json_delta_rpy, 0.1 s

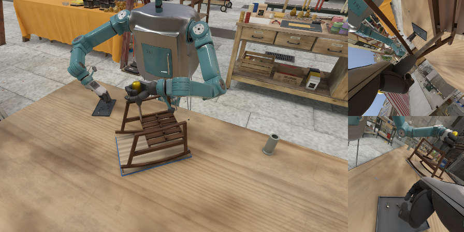R 475 -138 31, -16 9 -98, 19 98 5, 1, tips 18 35 106, 18 59 108, 6 44 74. L 634 146 259, 85 -52 -8, 53 85 4, 0, tips 36 -63 103, 20 -35 70, 5 -35 69. Base. Camera 1086 590 678, -68 -34 -65, -46 89 1

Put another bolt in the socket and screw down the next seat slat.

{"left": {"position": {"x": 0.1, "y": 0.0, "z": -0.9}}}
